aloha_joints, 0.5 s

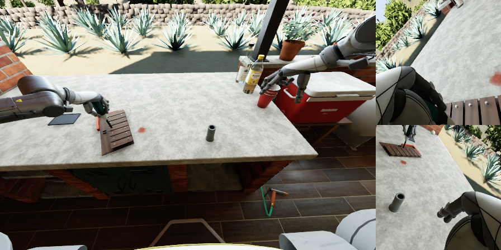R joints 122 101 -113 118 123 -51 -20, 539 -379 281, 0 0 -100, 64 77 0, 104, tips 9 -10 133, 26 112 135, 7 112 136, -11 43 71. L joints 62 92 -72 117 72 -33 17, 633 405 143, 15 7 -99, -84 54 -9, 23, tips 15 -31 133, 25 -67 135, 6 -74 136, -12 -64 131. Torso joints 612. Base. Camera 134 -4 552, 69 -3 -72, -4 -100 0
[1.077, 1.605, -1.259, 2.047, 1.259, -0.581, 0.305, 0.22, 0.015, -0.031, 0.133, 0.025, -0.067, 0.135, 0.006, -0.074, 0.136, -0.012, -0.064, 0.131, 2.125, 1.761, -1.967, 2.064, 2.147, -0.890, -0.347, 1.00, 0.009, -0.010, 0.133, 0.026, 0.112, 0.135, 0.007, 0.112, 0.136, -0.011, 0.043, 0.071, 0.612, 0.000, 0.000, 0.000]

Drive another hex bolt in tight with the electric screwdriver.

[1.072, 1.602, -1.262, 2.044, 1.256, -0.577, 0.305, 0.08, 0.021, -0.057, 0.124, 0.023, -0.055, 0.131, 0.006, -0.059, 0.130, -0.012, -0.061, 0.130, 2.125, 1.760, -1.966, 2.063, 2.147, -0.890, -0.346, 1.00, 0.009, -0.010, 0.134, 0.026, 0.112, 0.135, 0.007, 0.112, 0.136, -0.011, 0.043, 0.070, 0.612, 0.000, 0.000, 0.000]
